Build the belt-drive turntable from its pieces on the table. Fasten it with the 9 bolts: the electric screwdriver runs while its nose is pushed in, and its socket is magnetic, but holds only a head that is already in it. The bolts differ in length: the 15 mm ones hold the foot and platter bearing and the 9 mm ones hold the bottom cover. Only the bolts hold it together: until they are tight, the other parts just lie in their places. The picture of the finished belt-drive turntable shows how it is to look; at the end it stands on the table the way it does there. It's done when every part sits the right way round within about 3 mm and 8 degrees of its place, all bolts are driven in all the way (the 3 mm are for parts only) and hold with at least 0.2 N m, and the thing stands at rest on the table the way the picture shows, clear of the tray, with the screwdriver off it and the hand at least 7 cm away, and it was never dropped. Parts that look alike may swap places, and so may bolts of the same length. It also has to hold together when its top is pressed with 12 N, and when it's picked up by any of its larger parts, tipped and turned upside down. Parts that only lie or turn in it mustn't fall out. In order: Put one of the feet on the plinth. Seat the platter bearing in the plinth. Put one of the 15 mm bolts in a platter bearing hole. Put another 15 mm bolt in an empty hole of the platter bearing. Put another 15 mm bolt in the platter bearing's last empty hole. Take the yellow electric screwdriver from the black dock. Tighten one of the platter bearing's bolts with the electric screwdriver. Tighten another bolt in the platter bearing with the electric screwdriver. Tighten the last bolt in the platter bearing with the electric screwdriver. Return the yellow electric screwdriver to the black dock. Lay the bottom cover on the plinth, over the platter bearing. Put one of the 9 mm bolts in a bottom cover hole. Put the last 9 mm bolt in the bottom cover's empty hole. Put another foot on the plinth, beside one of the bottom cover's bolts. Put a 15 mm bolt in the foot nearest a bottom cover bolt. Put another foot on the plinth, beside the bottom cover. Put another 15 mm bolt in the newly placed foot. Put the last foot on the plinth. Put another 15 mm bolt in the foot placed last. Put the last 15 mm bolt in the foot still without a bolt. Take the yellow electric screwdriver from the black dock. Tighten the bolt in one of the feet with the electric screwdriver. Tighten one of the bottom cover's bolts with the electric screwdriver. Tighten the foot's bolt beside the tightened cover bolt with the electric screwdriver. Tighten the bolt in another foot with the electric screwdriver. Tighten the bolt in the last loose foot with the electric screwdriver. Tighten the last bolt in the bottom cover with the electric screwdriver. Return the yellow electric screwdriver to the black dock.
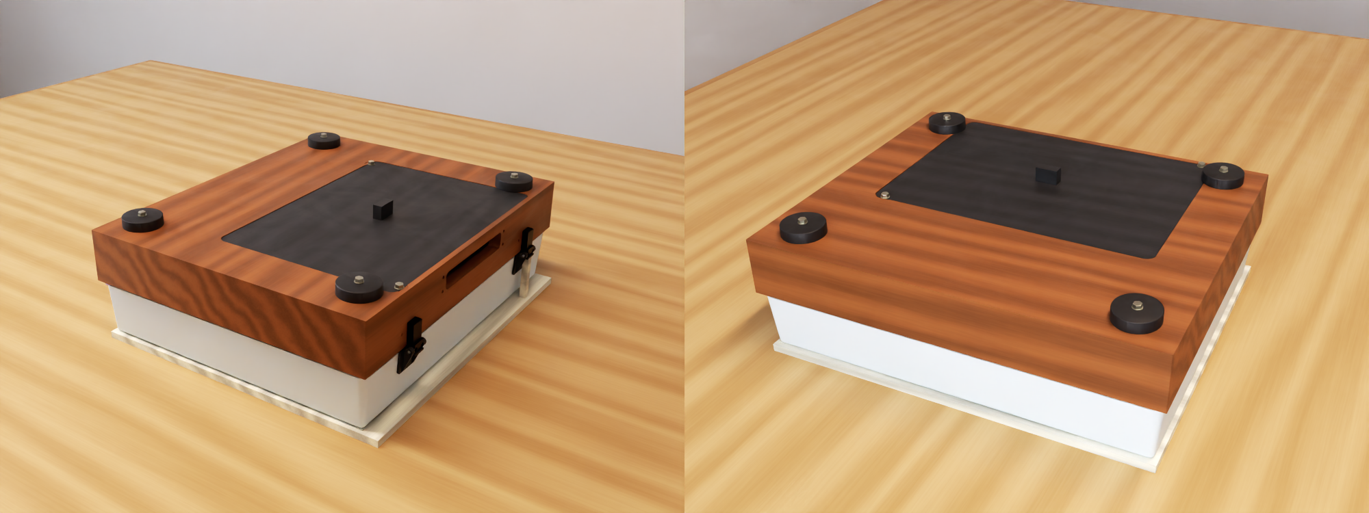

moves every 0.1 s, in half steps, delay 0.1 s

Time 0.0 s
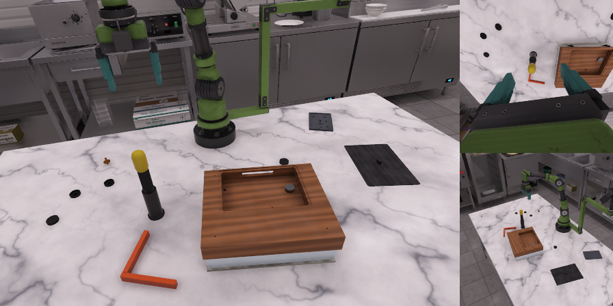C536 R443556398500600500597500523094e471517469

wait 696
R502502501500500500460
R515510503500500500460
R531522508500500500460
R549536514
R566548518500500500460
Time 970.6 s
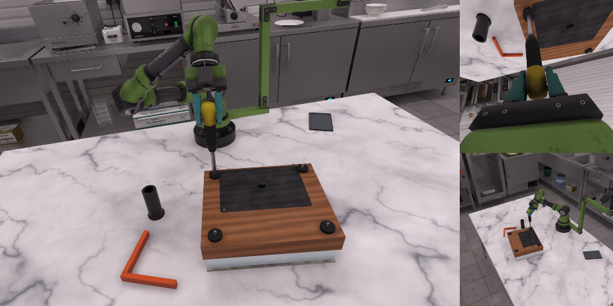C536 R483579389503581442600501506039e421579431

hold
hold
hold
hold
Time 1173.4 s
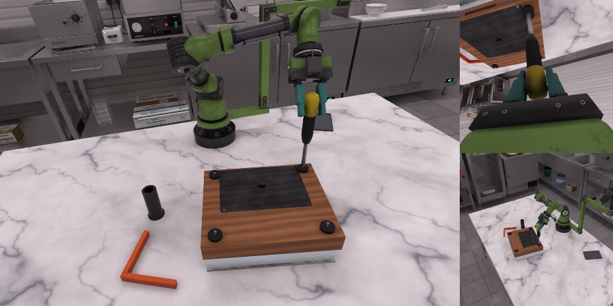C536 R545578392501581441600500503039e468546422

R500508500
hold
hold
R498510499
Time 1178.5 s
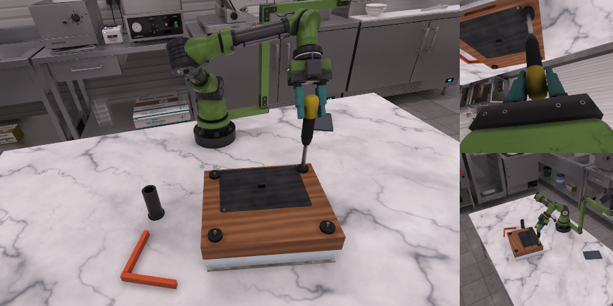C536 R545579392502580441600500503039e468547421

R501496498e502504497
R501492498
R502490501
hold
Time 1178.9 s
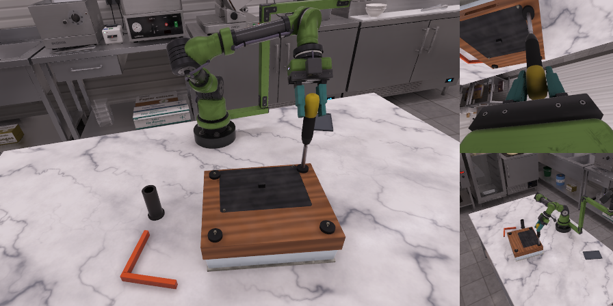C536 R545578392501581441600500503039e468547421

R500492500
hold
hold
hold
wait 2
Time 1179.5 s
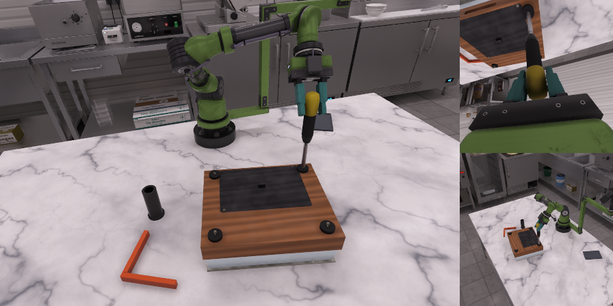C536 R545577392502581441600500503039e468547421

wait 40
R500488500
R501474498500502500500
R506458482500506500500
R512450459500512500500e532488506
R514454433498514499500
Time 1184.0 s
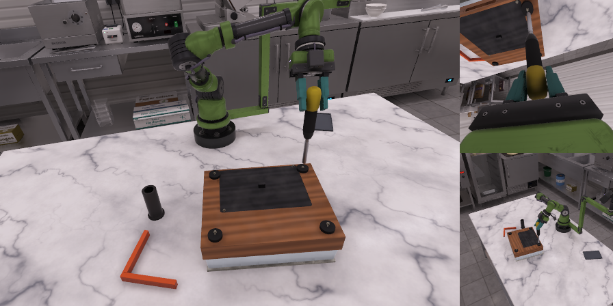C536 R546572391500581441600500501039e470544423

R516466417498514499500
R510480408498516499500e552524483
R503492404498516499500
R499502400497514500500
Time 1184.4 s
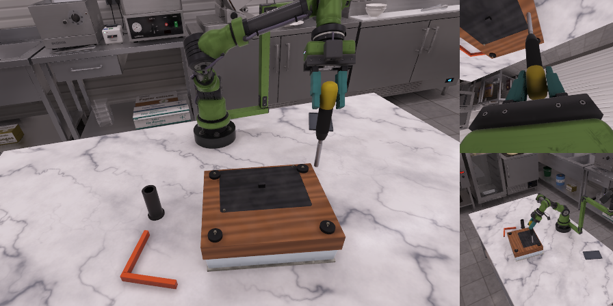C536 R548565374494581441599500490039e480546421

R497506402497514500500
R497510406500514500500
R492514413500512500500
R491518427497510500500
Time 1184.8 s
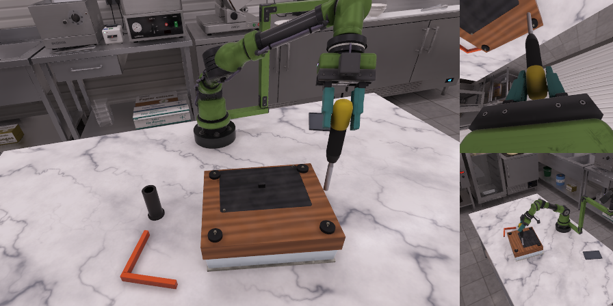C536 R548566354488581443598500479039e492553419

R493516445497510500500
R498516466
R499518484
R501512496498500499500
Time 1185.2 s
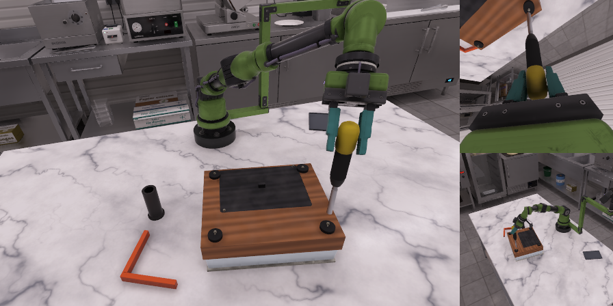C536 R546570342483581443596500472039e502557419

hold
hold
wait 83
R500502500
R500506500e501510496
